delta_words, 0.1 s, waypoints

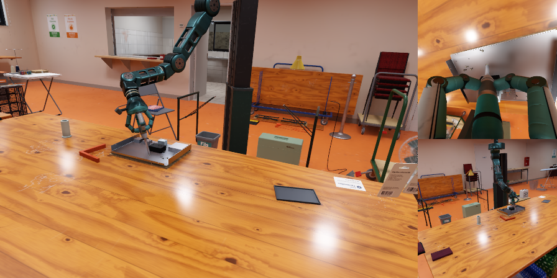R -275 376 1102, 25 96 -9, -35 18 92, 24, tips 0 -21 135, 18 10 134, -17 10 134. Base. Camera 494, 2 34 94, 100 -5 0

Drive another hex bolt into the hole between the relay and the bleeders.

R left 6 down 2 away 2 tipleft 1 close 15t500514490i488486488m512493490 B500500501
